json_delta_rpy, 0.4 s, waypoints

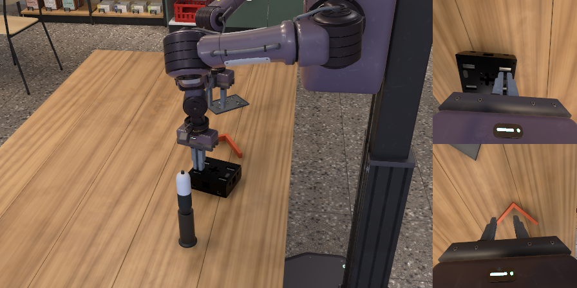R 402 -236 132, 0 0 -100, -96 28 0, 36. L 414 20 62, 0 0 -100, 96 -28 0, 7. Base. Camera 144 1197 896, 15 -83 -53, -99 -16 -3

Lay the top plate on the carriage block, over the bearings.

{"right": {"position": {"x": 0.0, "y": 0.1, "z": 0.0}, "rotation": {"roll": -0.1, "pitch": 0.0, "yaw": 0.0}}, "left": {"position": {"x": -0.2, "y": 0.2, "z": -3.7}, "rotation": {"roll": 0.0, "pitch": 0.1, "yaw": 0.1}, "grip": 0.16}}
